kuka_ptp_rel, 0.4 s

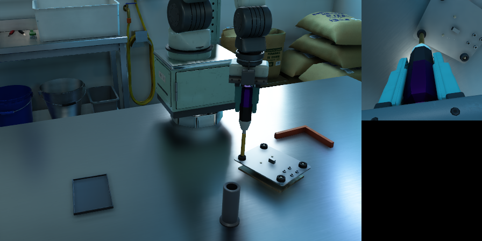R joints -9 26 -9 126 9 29 25, 376 -14 960, -1 1 -100, 52 85 1, 32. Camera 1160 -483 1364, -84 30 -44, 34 94 -1

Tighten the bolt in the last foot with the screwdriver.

PTP_REL {A1 -0.34, A2 -0.14, A3 -0.02, A4 0.27, A5 -0.01, A6 -0.13, A7 0.31}
GRIP(0.0)
